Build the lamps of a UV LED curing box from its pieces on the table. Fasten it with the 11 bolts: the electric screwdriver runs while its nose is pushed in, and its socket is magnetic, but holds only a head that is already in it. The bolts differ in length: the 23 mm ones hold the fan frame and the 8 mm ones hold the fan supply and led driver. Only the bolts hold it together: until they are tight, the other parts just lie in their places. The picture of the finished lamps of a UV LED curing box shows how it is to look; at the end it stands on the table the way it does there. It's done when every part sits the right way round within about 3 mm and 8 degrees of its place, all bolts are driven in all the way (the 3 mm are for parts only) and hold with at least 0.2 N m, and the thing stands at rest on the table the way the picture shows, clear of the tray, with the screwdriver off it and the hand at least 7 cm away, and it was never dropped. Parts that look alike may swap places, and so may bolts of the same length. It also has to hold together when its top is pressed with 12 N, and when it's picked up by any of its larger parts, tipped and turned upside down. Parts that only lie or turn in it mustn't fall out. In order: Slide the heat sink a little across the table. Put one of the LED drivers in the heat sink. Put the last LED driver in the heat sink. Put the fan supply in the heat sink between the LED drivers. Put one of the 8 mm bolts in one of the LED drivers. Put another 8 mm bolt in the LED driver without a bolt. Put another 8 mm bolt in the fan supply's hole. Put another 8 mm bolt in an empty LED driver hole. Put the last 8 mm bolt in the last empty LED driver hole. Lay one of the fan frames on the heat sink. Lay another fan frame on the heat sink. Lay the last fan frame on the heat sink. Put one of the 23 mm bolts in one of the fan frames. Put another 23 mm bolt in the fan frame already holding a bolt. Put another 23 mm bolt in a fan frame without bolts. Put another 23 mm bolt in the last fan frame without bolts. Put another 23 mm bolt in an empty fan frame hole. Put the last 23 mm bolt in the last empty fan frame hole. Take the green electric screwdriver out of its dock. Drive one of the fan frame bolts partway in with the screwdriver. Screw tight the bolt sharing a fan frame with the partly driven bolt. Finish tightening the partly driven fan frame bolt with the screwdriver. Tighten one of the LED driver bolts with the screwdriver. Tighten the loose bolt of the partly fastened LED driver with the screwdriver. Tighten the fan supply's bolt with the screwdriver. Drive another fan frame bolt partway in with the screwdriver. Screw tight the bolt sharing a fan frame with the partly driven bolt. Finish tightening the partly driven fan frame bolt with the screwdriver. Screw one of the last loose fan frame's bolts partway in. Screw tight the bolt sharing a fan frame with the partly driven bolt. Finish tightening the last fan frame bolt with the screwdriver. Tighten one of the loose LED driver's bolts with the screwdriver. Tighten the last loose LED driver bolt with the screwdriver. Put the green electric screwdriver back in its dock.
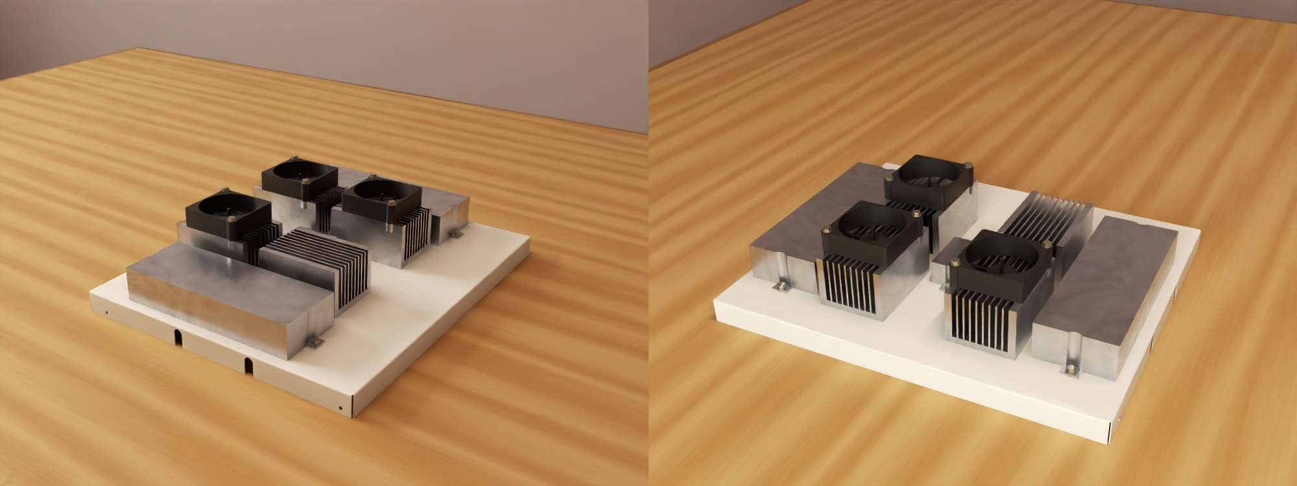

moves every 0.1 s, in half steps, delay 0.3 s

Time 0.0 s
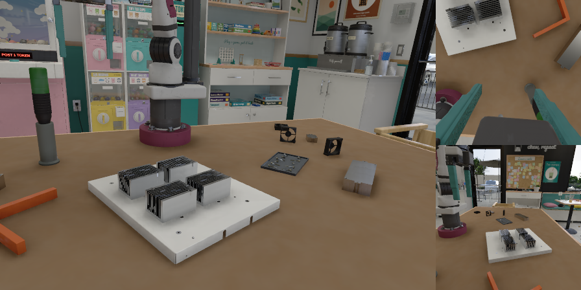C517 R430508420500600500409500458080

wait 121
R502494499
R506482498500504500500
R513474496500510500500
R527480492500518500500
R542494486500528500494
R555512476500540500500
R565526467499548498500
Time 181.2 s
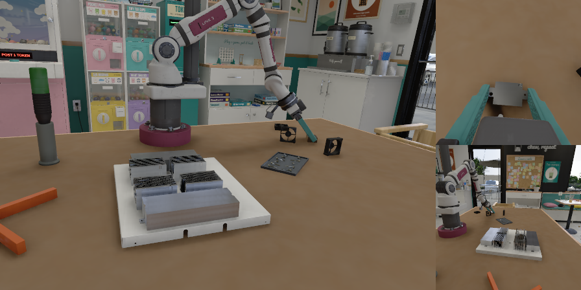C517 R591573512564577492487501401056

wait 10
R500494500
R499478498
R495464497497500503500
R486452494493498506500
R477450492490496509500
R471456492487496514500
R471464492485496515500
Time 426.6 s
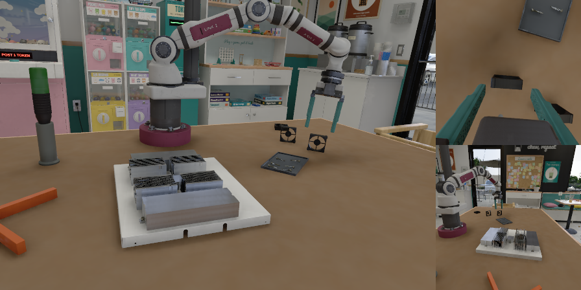C517 R585557486488599490406491534069

R491498477555504482500
R491498477555504482500
R491498477555506480500
R494498479552506479500
R492500479552504479500
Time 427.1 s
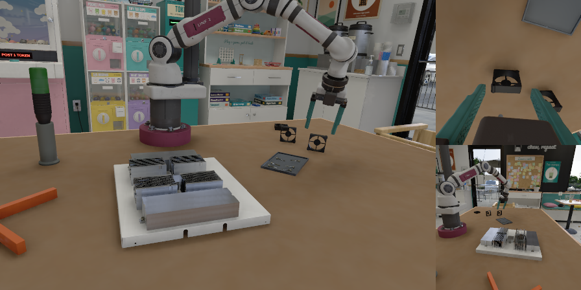C517 R583555479504590543406489532069

R492502479552504477500
R492502479550506477500
R493502483546506479500
R495504489540504480500
R497506497533504484500
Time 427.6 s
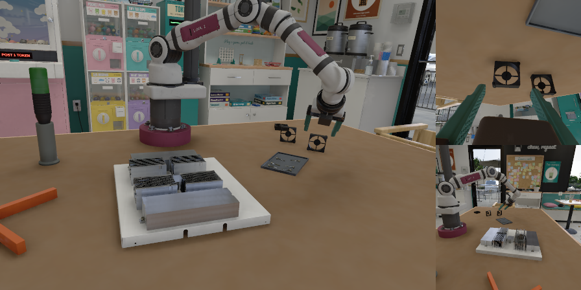C517 R581555474520563575405492531069

R499508502528504488500
R504514513518504491500
R509520523509502495500
R507522525504500499500
R506516519
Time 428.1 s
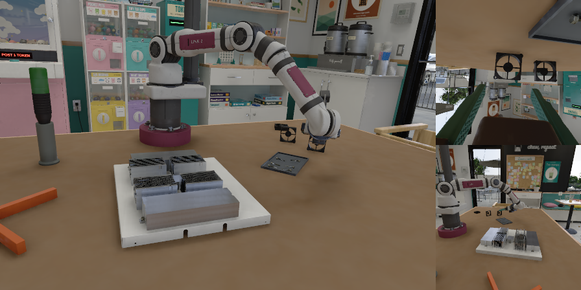C517 R580556471531531590406496533069

R503510512
hold
hold
hold
hold
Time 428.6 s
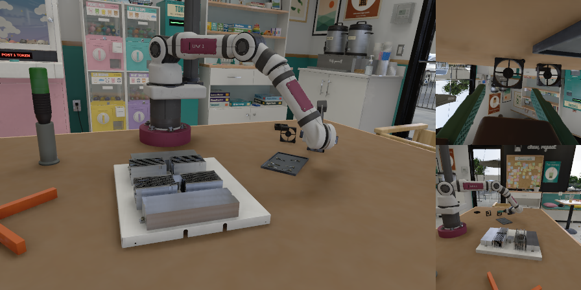C517 R582560476532526591406497534069

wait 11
R505506509
R510512520
R512520528500502500500
R511522530
R508522527
R507516519
